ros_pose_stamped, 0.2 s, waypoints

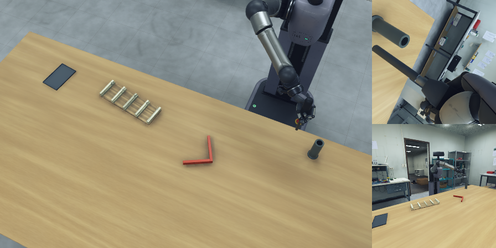R 613 135 254, 87 20 -45, -27 96 -11, 0, tips 12 38 101, 19 39 104, 4 29 98, -9 33 67. Base. Camera 1543 65 1552, -48 -23 -85, -42 91 -1
pose: {position: {x: 0.6133, y: 0.1345, z: 0.2538}, orientation: {x: -0.146, y: 0.840, z: 0.025, w: 0.522}}
gripper: {position: 0.0000}
thumb: {thumb_x: 0.0123, thumb_y: 0.0382, thumb_z: 0.1007}
index: {index_x: 0.0193, index_y: 0.0393, index_z: 0.1039}
middle: {middle_x: 0.0038, middle_y: 0.0291, middle_z: 0.0975}
ring: {ring_x: -0.0085, ring_y: 0.0326, ring_z: 0.0666}
base: {forward: 0.0000, left: 0.0000, turn_left: 0.000}

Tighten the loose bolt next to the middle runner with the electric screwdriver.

pose: {position: {x: 0.6144, y: 0.0629, z: 0.2480}, orientation: {x: -0.094, y: 0.847, z: -0.006, w: 0.523}}
thumb: {thumb_x: 0.0145, thumb_y: 0.0555, thumb_z: 0.0934}
index: {index_x: 0.0126, index_y: 0.0186, index_z: 0.0911}
middle: {middle_x: 0.0031, middle_y: 0.0266, middle_z: 0.0960}
ring: {ring_x: -0.0084, ring_y: 0.0334, ring_z: 0.0553}
